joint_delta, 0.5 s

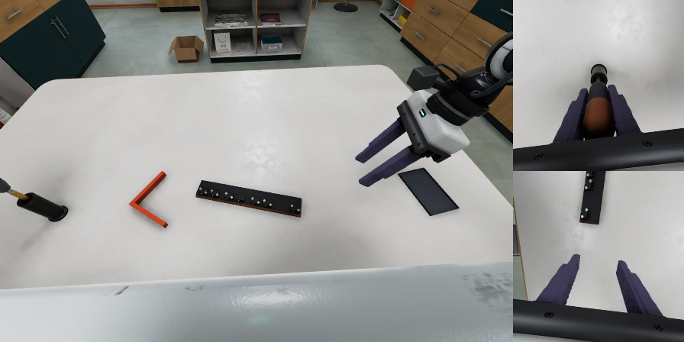R joints 69 75 -64 118 -78 84 -32, 379 -263 169, 0 33 -94, 96 -26 -9, 60. L joints 88 88 -79 91 -90 100 -86, 379 550 197, 0 0 -100, -100 0 0, 32. Torso joints 337. Base. Camera 141 -3 533, 56 -3 -83, -5 -100 0

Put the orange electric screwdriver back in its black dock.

R500501500500500500500500 L441512466511498406499490 B500500500
